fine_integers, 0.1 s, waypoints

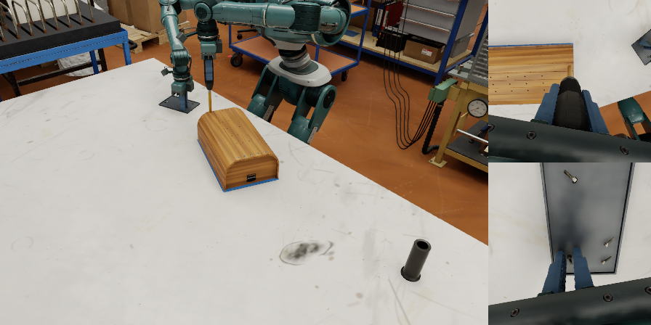R 418 -185 775, 0 0 -100, -86 -51 0, 12. L 471 66 1021, 0 0 -100, -60 -80 0, 31. Base. Camera 1225 1058 1586, -54 -59 -60, -74 67 1
41751,-18541,77537,-27317,15462,17,1203,47147,6576,102103,29817,-9843,38,3085,0,0,0

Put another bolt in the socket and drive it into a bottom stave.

41788,-18499,77505,-27386,15302,22,1329,47148,6580,101713,29903,-9742,14,0,-1,37,6
